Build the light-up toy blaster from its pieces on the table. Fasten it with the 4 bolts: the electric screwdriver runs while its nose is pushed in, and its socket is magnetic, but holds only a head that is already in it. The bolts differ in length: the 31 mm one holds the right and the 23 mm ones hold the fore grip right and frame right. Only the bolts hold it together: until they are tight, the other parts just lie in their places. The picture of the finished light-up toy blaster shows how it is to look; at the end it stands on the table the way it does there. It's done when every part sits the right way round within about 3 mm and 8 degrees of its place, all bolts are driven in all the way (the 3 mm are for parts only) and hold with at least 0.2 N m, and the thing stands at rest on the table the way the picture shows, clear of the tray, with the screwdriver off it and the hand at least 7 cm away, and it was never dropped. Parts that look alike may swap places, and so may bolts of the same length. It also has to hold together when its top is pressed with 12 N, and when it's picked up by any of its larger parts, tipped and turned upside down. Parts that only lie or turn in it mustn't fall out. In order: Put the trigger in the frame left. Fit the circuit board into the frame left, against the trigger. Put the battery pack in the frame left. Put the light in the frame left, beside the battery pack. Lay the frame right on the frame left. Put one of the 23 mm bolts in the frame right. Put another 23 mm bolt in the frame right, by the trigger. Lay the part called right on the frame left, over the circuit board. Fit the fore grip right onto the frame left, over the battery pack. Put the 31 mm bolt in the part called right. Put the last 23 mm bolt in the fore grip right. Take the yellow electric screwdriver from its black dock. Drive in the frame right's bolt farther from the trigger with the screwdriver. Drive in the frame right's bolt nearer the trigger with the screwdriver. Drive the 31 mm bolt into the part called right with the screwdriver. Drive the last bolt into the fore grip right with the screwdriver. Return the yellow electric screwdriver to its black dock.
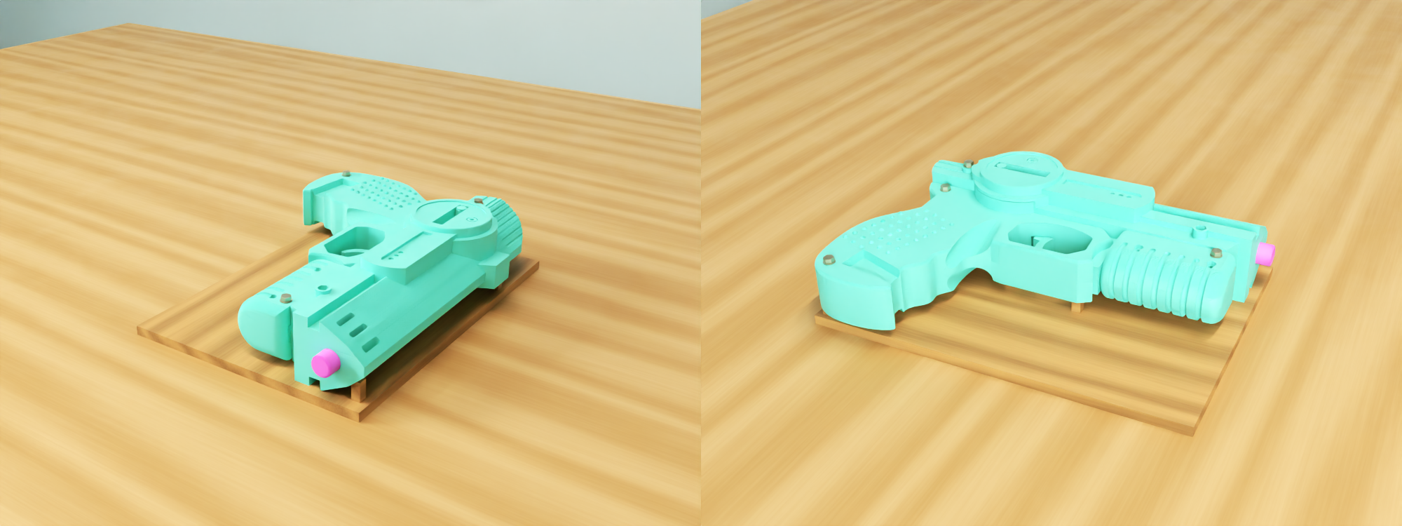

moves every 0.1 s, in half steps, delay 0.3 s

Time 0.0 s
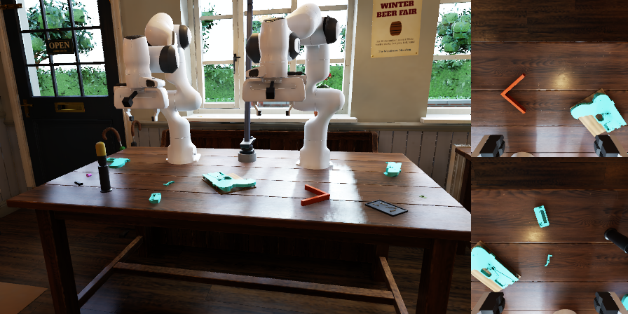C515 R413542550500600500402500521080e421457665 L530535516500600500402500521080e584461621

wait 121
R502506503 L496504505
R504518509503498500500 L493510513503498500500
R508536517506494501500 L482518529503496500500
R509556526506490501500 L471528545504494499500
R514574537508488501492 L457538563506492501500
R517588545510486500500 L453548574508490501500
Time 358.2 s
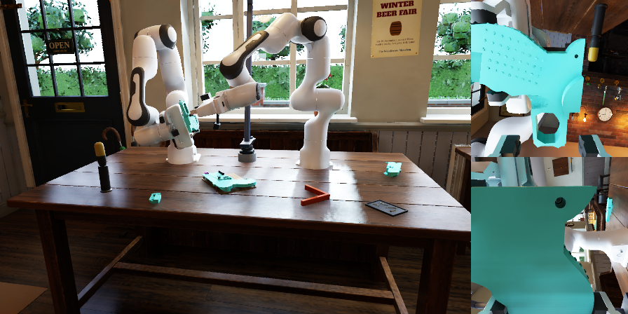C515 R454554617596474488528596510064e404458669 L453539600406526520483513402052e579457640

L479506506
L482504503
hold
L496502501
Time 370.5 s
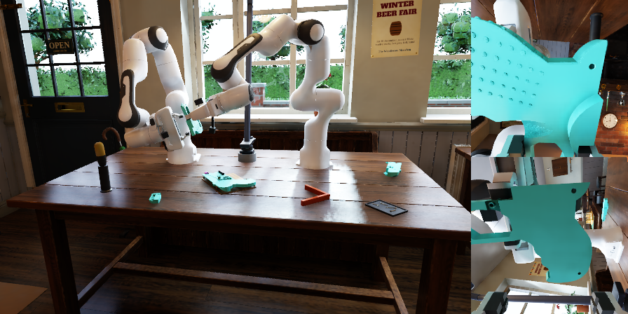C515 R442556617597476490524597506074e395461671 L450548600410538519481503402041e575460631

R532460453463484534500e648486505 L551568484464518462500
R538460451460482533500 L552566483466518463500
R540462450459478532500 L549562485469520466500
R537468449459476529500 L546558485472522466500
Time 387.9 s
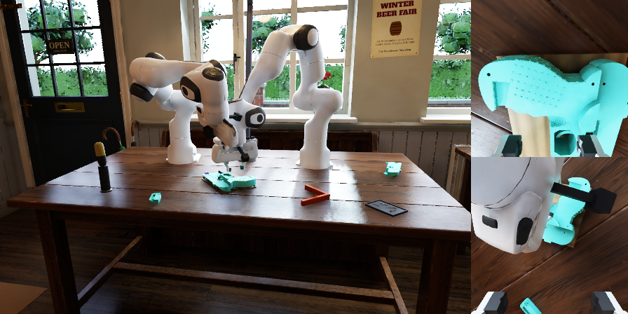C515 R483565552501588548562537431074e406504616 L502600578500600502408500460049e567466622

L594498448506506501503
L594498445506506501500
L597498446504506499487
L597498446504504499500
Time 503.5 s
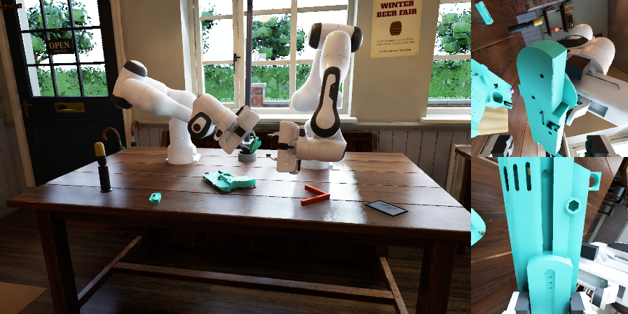C515 R516574577572567485569430519031e381510623 L528573568405501532508404526065e601468605

R419544516503482553500 L430532493475510471500
R417544516505482552500 L451524495483506478500
R419542516504482548500 L468514497489504486500
R427542513505486539500 L486508498494500492500
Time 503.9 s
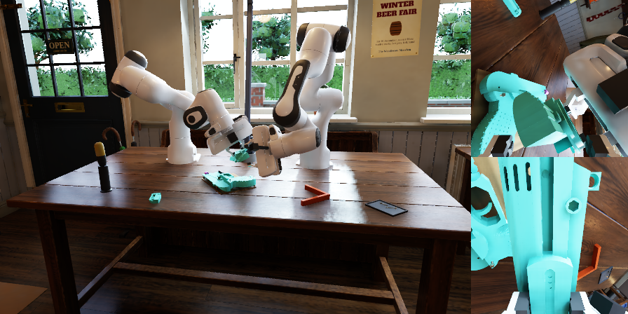C515 R500584581542590491587462530031e379499630 L507582565413534537486413548065e590468605

R443540511504490532500
R465536507503492520500
R483530501501496512500
R493522498
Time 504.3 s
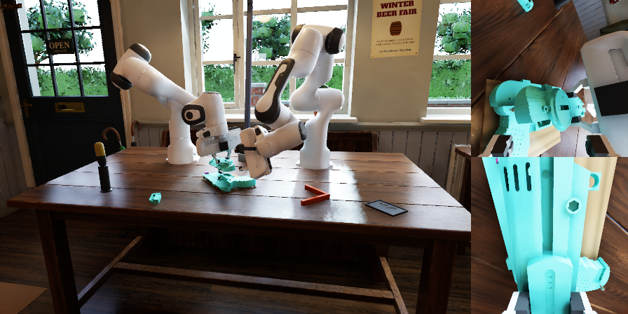C515 R483594584511599497591491541031e382491633 L500586565419546537479420556065e585469605

R500512500 L500500500
R502504499
R502500499
hold
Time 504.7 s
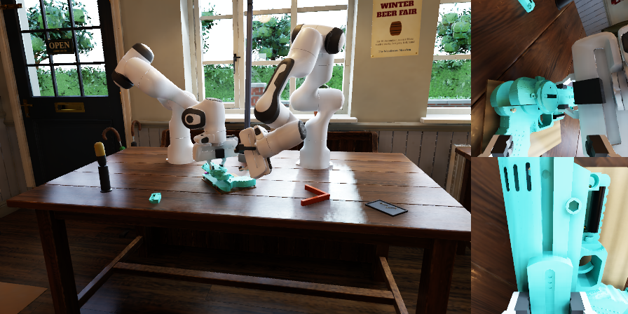C515 R478601585500600499590500544031e385492631 L500586565419547536478420556065e585469605

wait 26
R500500500
R500502500
R500506500
R500508500
R502510499
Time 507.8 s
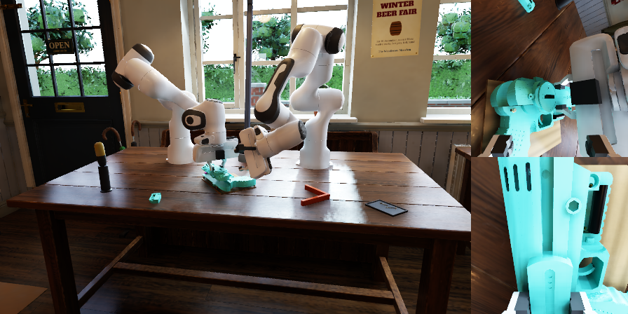C515 R478602585501600499590500544031e385492631 L500586565419547536478420556065e585469605

R502510499
R500508497
R500506497500500497500
R503506500
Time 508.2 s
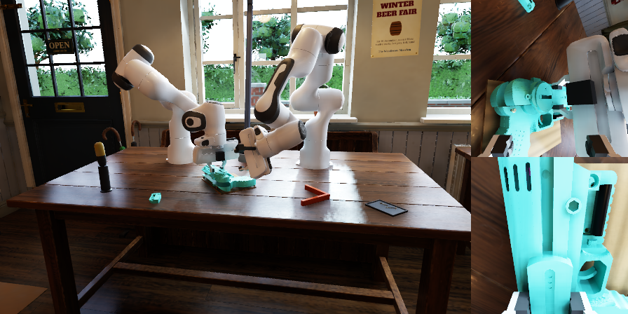C515 R478604585501600499590500544031e385493629 L500586565419547536478420556065e585469605

R501504502500500500500
R500502500
R500502500
hold
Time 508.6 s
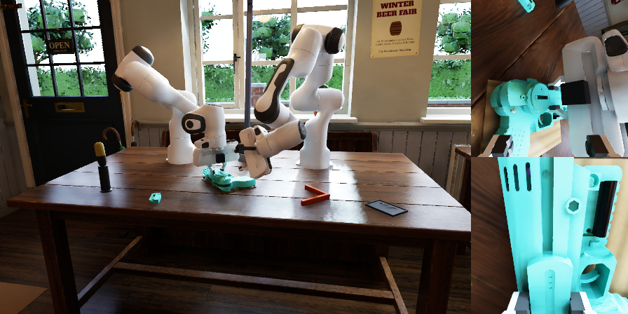C515 R478605585502600500590499544031e385495629 L500586565419547536478420556065e585469605

hold
hold
hold
hold
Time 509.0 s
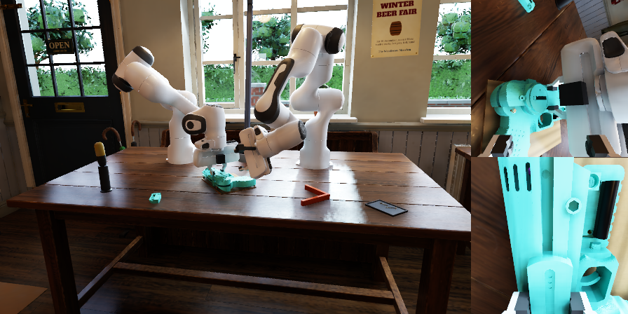C515 R478606585501600499590499544031e386495628 L500586565419547536478420556065e585469605

hold
hold
hold
hold
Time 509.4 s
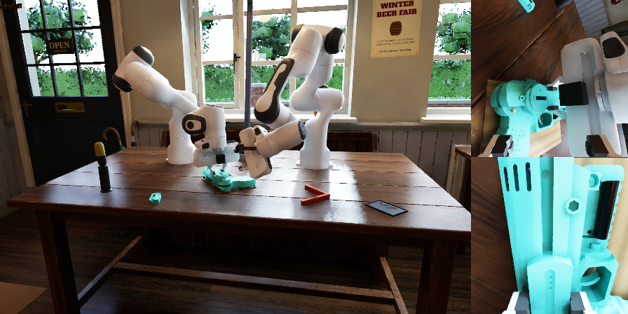C515 R478606585501600499590499544031e386495628 L500586565419547536478420556065e585469605

hold
hold
hold
hold
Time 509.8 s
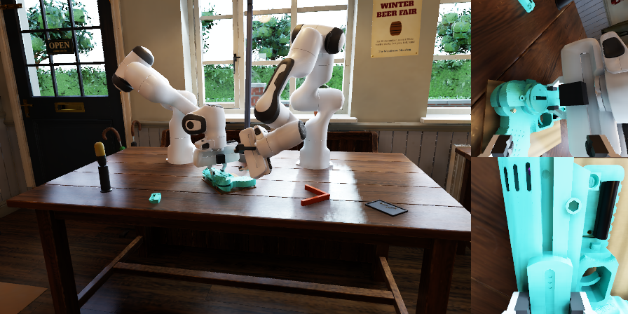C515 R478606585501600499590499544031e386495628 L500586565419547536478420556065e585469605

hold
hold
hold
hold
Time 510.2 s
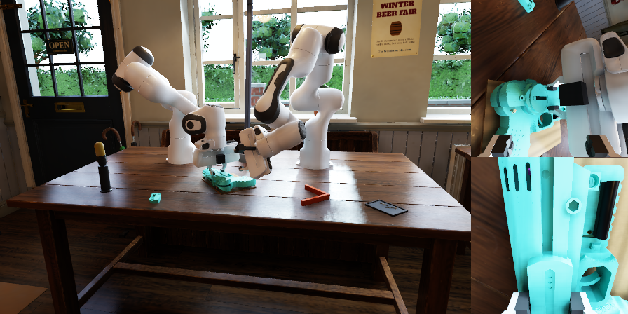C515 R478606585501600499590499544031e386495628 L500586565419547536478420556065e585469605

hold
hold
hold
hold
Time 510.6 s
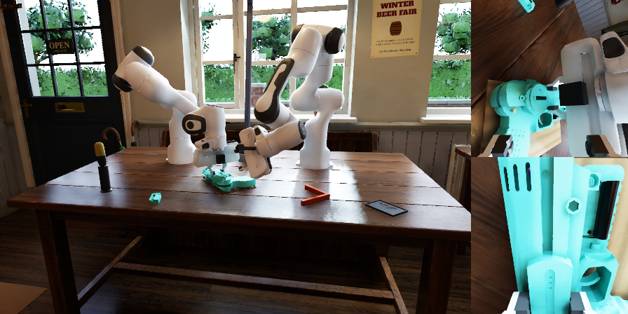C515 R478606585501600499590499544031e386495628 L500586565419547536478420556065e585469605

hold
hold
hold
hold
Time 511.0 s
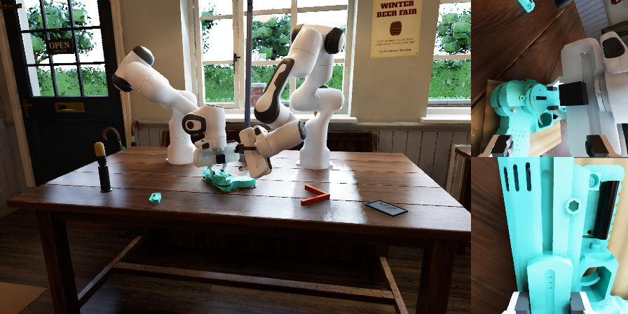C515 R478606585501600499590499544031e386495628 L500586565419547536478420556065e585469605

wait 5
R500502500
hold
hold
hold
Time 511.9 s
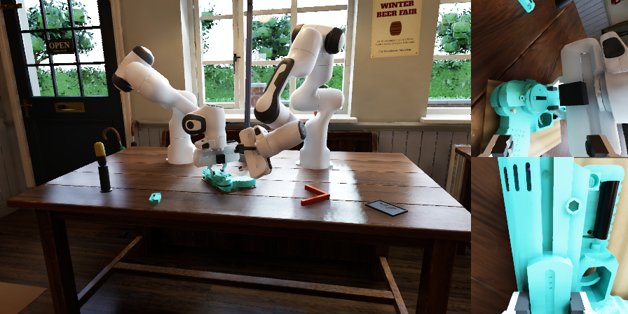C515 R478606585501600499590499544031e386495628 L500586565419547536478420556065e585469605

hold
hold
hold
hold
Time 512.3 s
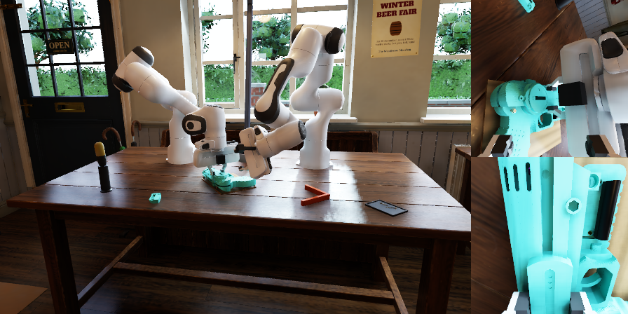C515 R478606585501600499590499544031e386495628 L500586565419547536478420556065e585469605

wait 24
R500500500
hold
R500500500
hold
hold
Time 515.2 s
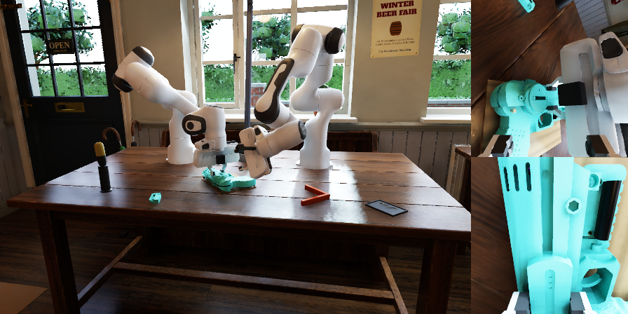C515 R478607585501600499590499544031e386495628 L500586565419547536478420556065e585469605

hold
hold
hold
hold
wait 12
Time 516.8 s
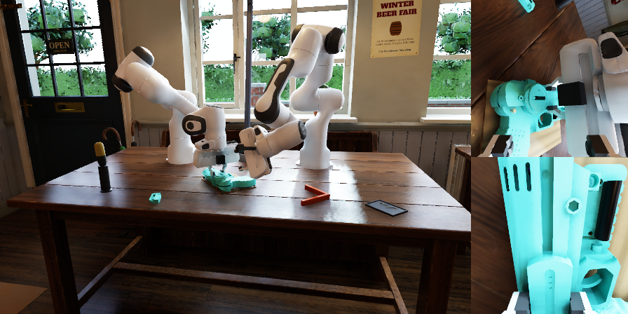C515 R478607585501600499590499544031e386495628 L500586565419547536478420556065e585469605

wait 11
R500500500
R500502500
R500504500
R500506500
hold
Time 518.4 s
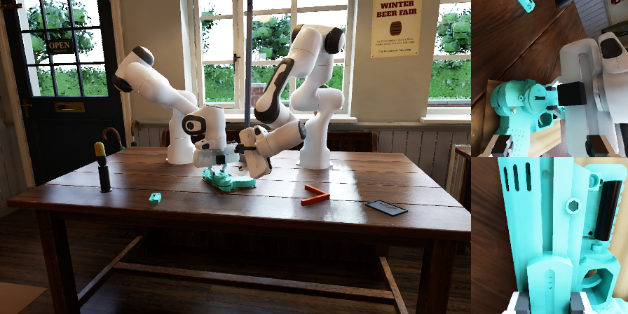C515 R478607585501600499590499544031e386495628 L500586565419547536478420556065e585469605

R501502502
hold
hold
hold
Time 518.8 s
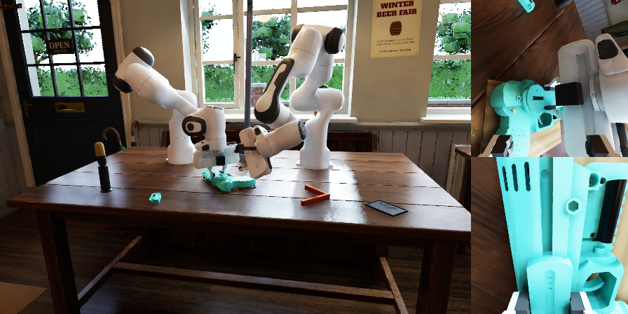C515 R478608585501600499590499544031e386496628 L500586565419547536478420556065e585469605

hold
hold
hold
hold
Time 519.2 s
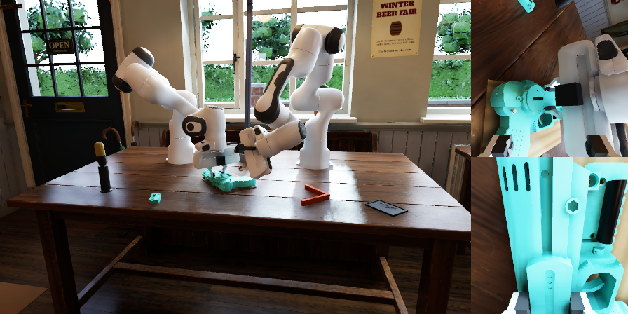C515 R478608585501600499590499544031e386496628 L500586565419547536478420556065e585469605

hold
hold
hold
hold
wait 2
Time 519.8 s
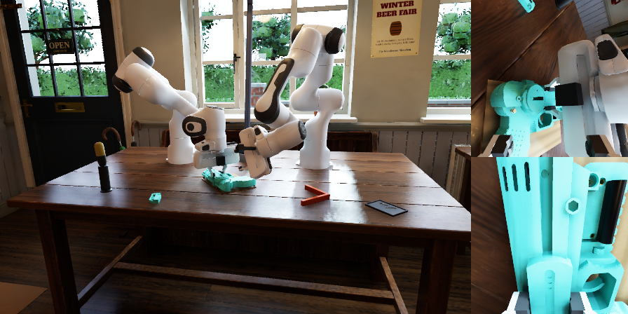C515 R478608585501600499590499544031e386496628 L500586565419547536478420556065e585469605

hold
hold
hold
hold
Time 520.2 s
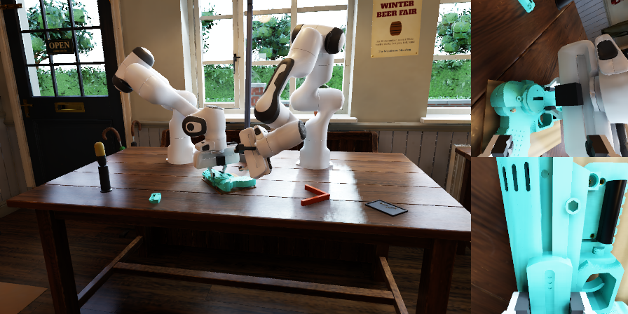C515 R478608585501600499590499544031e386496628 L500586565419547536478420556065e585469605

hold
hold
hold
hold
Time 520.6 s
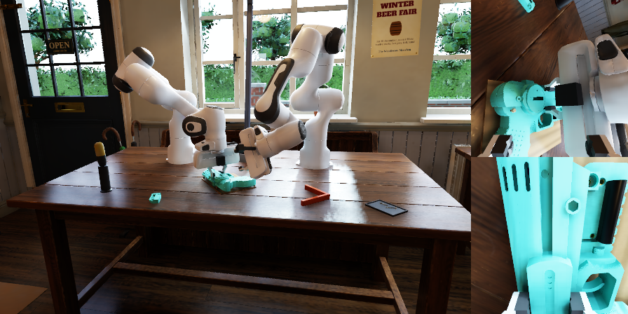C515 R478608585501600499590499544031e386496628 L500586565419547536478420556065e585469605

hold
hold
hold
hold
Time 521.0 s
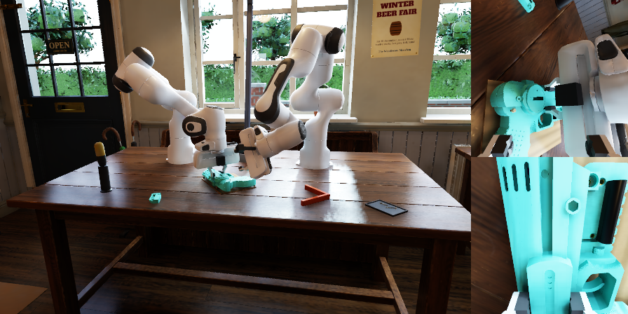C515 R478608585501600499590499544031e386496628 L500586565419547536478420556065e585469605

hold
hold
hold
hold
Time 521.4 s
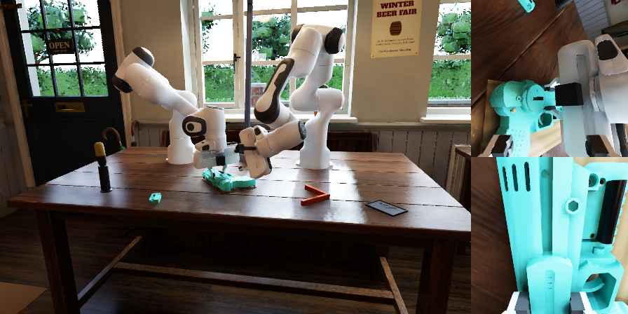C515 R478608585501600499590499544031e386496628 L500586565419547536478420556065e585469605

R500500500
hold
R500502500499500498514
R500502500499500498507
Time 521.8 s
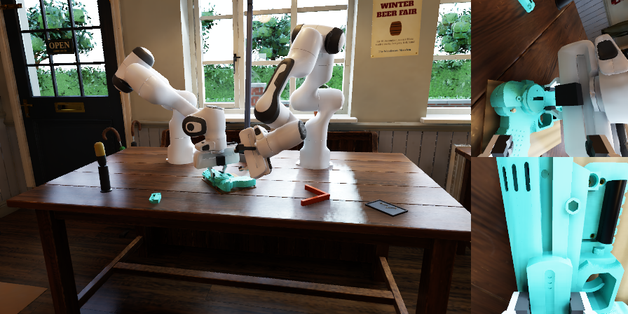C515 R478608585501600499590499544031e386496628 L500586565419547536478420556065e585469605

hold
hold
hold
hold
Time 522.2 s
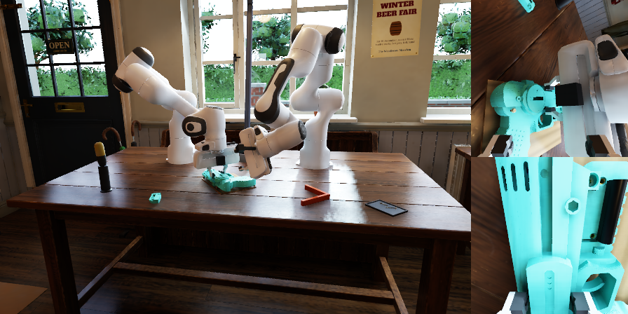C515 R479608585502600498590499544038e386496628 L500586565419547536478420556065e585469605

hold
hold
hold
hold
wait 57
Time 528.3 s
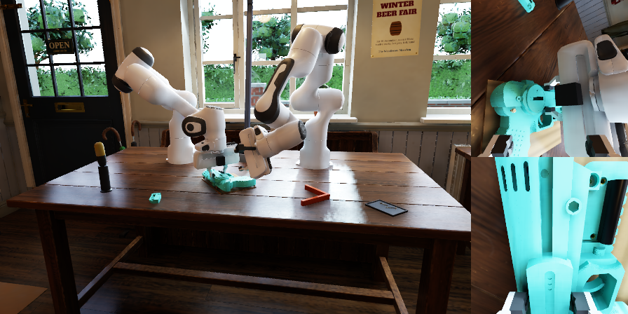C515 R478608585502600499590499544038e386496628 L500586565419547536478420556065e585469605

hold
hold
hold
hold
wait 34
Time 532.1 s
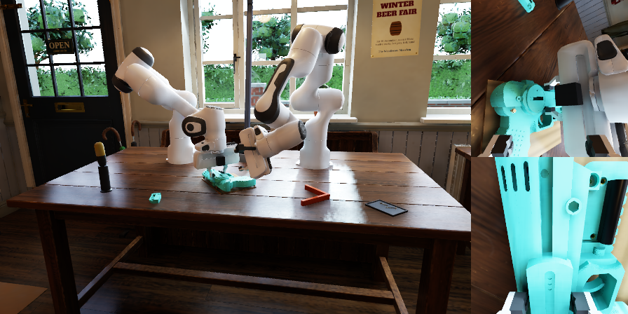C515 R478608585502600499590499544038e386496628 L500586565419547536478420556065e585469605

hold
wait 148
R500498500
R500494500
R500486500
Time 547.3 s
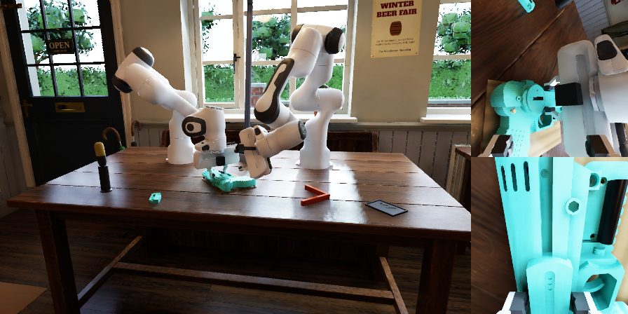C515 R478608585502600499590499544038e386496628 L500586565419547536478420556065e585469605

R500480500
R495474496500502500500
R490468493
R475470481501504502500
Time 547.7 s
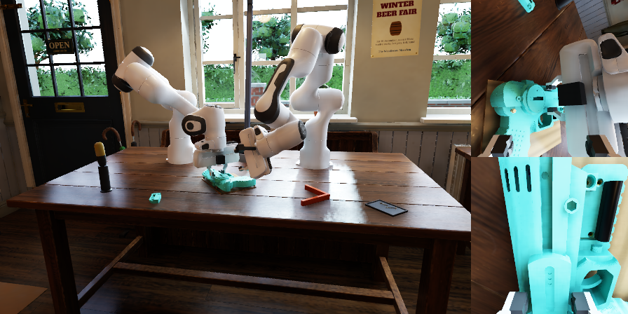C515 R478606585502600498590499544038e385494629 L500586565419547536478420556065e585469605

R458480472501508502504
R437490457500512500500
R419500446500514500510
R408506439501516502500
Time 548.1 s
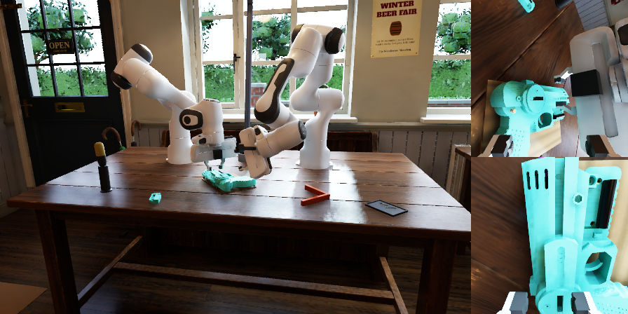C515 R473600581501600499591500541038e382491633 L500586565419547536479420556065e585469605

R406510436501516502503
R407510435500516500500
R406512436500518500500
R407512438501518502500
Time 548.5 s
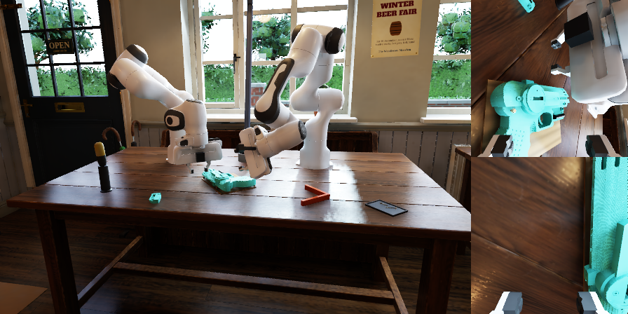C515 R455600569501600499595500530051e375493637 L500586565419547536478420556065e585469605

R410512438501516502500
R415510442500516500500
R423508446498514501500
R440506458498510501500
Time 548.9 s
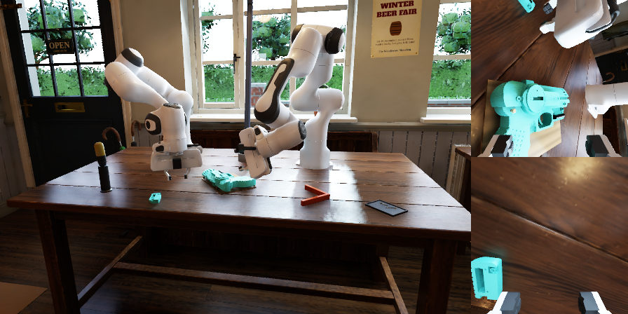C515 R438603557501600500598499520051e371496639 L500586565419547536478420556065e585469605

R458504469498508501500
R477502483
R492500493
hold
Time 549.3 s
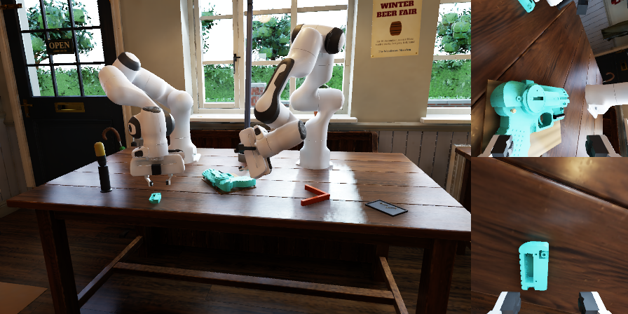C515 R423604547501600500599499511051e368500639 L500586565419547536478420556065e585469605

hold
hold
hold
hold
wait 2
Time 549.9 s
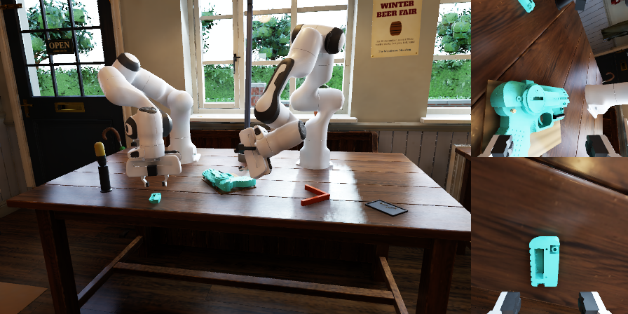C515 R421605546500600499600500510051e368501639 L500586565419547536478420556065e585469605

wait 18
R497506500
R497514500500502500500
R494524502
R494532502502502499500
R491538502
R496540501500502500500
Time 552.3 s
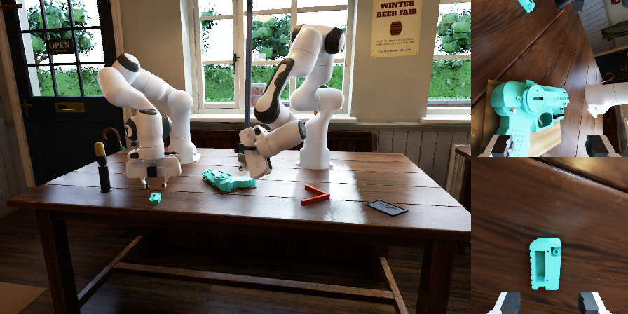C515 R421607546500600499600500509051e367502638 L500586565419547536478420556065e585469605

R497536502e504512489
R500528503
R501520502
R500514500
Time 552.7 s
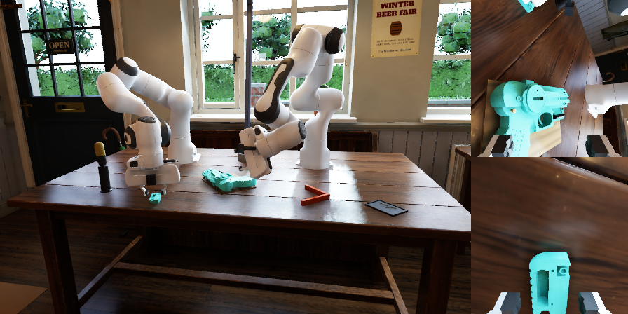C515 R419615546501600500600499507051e367507636 L500586565419547536478420556065e585469605

R500508500
R500504500
R500504500
hold
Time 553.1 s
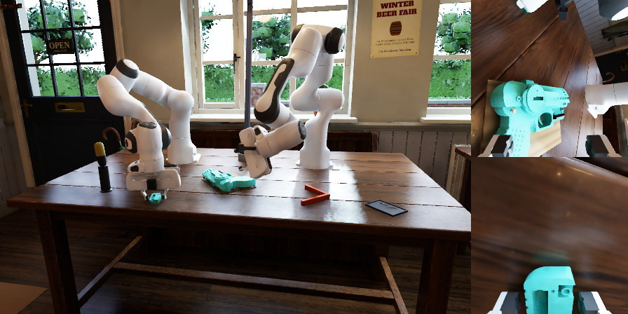C515 R419618546501600500600499507051e367508635 L500586565419547536478420556065e585469605

hold
R500498500500500500460
R500500500500500500460
R500500500500500500460
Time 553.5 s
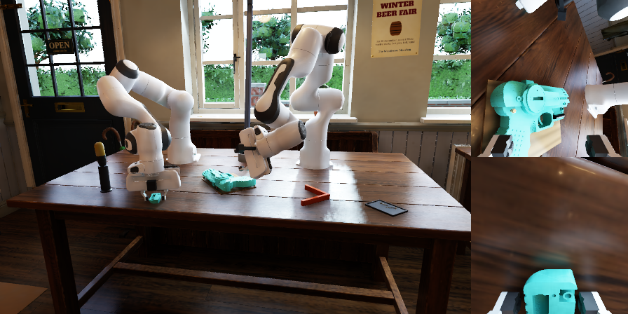C515 R419619546501600500600499507051e367508635 L500586565419547536478420556065e585469605

R500500500500500500465
hold
hold
hold
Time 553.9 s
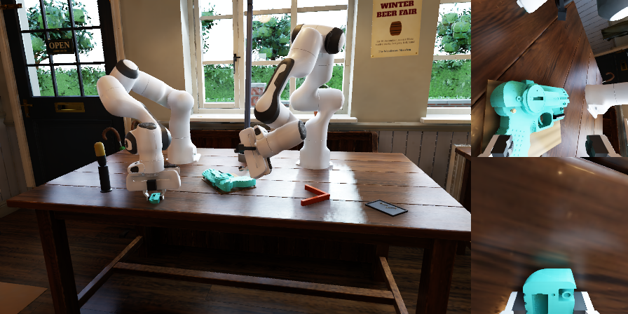C515 R419619546501600500600499507034e367508635 L500586565419547536478420556065e585469605

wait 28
R500498500 L498498501
R500492500 L494496505498500504500
R500480500 L486492508497500510500
R501464502502502499500 L477488515498500517500
R505450506501504494500 L469484522496500521500
R513440517502510486500 L461480525495498526500e506506491
R522438531503516478500 L456476528493498530504
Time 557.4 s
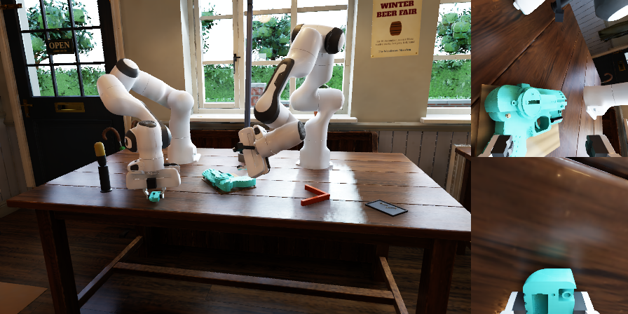C515 R419616546501600500600499507034e367507635 L498585566417543535482420557065e585469605

R530440550506522468500 L455476530494496532500
R537442562507528460500 L453474528494496532509
R540444565508532454500 L455476527494496532500
R541444564511532451500 L456474528493496533505
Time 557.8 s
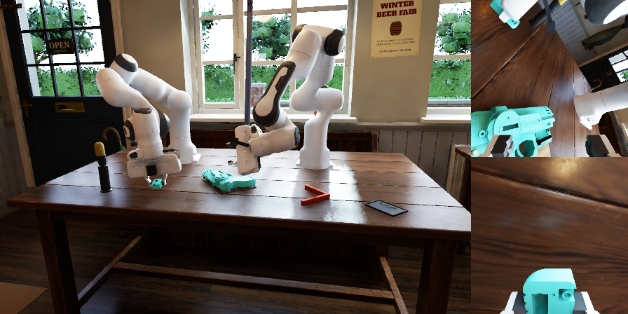C515 R424602553515599500599485496034e362501646 L488580572409525533500421561069e585471603

R542444561512530450500 L455472530493494533500
R541442560510530450500 L455472530493492530500
R539442561511530449500 L455472530493492530500
R538440559512528450500 L456472528493492530500
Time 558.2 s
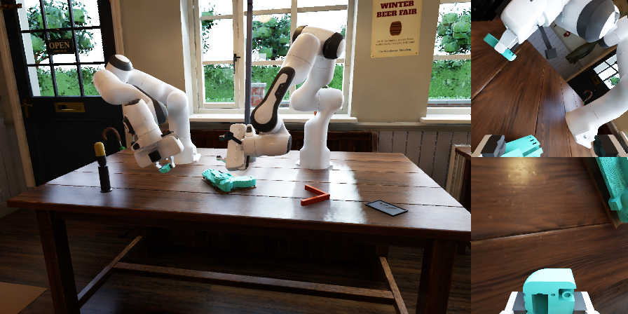C515 R432590566547588499585455472034e352504662 L478574578404505529516426565079e584474600

R535438556514526449500 L455474527493490530500
R532436551513524447500 L454476525493492528500
R528436549513524447500 L453478524496494521500
R525438549511522449500 L453480521498496514500
